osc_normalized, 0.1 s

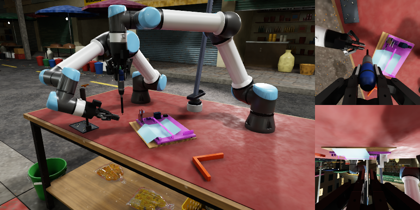R 588 -146 101, -79 46 -40, -50 -87 0, 10. L 554 -120 300, 0 0 -100, -98 19 0, 29. Camera 1262 600 482, -77 -55 -31, -58 81 0

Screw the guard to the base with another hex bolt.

[0.055, -0.080, 0.035, 0.005, -0.121, 0.014, 0.77, -0.009, 0.099, 0.018, 0.001, -0.001, 0.026, 1.00]
